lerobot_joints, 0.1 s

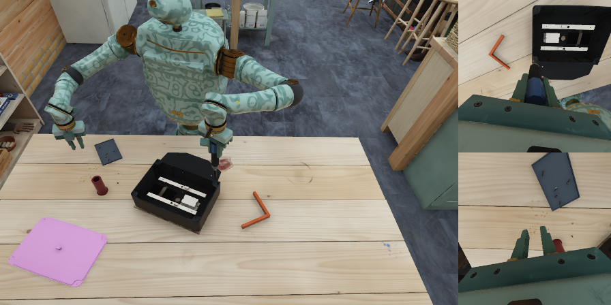R joints 59 47 -49 98 111 -128 -131, 498 -304 151, 1 -2 -100, -58 82 -2, 24. L joints 114 62 -94 111 142 -121 75, 444 309 320, 0 0 -100, -26 -97 0, 27. Torso joints 320. Base. Camera 1059 546 1083, -62 -19 -76, -34 94 4
{"right_j1.pos": 58.6, "right_j2.pos": 47.2, "right_j3.pos": -49.0, "right_j4.pos": 97.5, "right_j5.pos": 110.7, "right_j6.pos": -128.2, "right_j7.pos": -131.5, "right_grip.pos": 22, "left_j1.pos": 114.0, "left_j2.pos": 62.2, "left_j3.pos": -93.8, "left_j4.pos": 110.5, "left_j5.pos": 141.6, "left_j6.pos": -120.6, "left_j7.pos": 74.9, "left_grip.pos": 25, "t1.pos": 320.2, "forward.pos": 0.0, "left.pos": 0.0, "turn_left.pos": 0.0}

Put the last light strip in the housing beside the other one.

{"right_j1.pos": 58.6, "right_j2.pos": 47.2, "right_j3.pos": -49.1, "right_j4.pos": 97.5, "right_j5.pos": 110.7, "right_j6.pos": -128.3, "right_j7.pos": -131.4, "right_grip.pos": 22, "left_j1.pos": 114.2, "left_j2.pos": 62.2, "left_j3.pos": -93.7, "left_j4.pos": 110.7, "left_j5.pos": 141.6, "left_j6.pos": -120.6, "left_j7.pos": 75.1, "left_grip.pos": 0, "t1.pos": 320.3, "forward.pos": 0.0, "left.pos": 2.0, "turn_left.pos": -4.4}
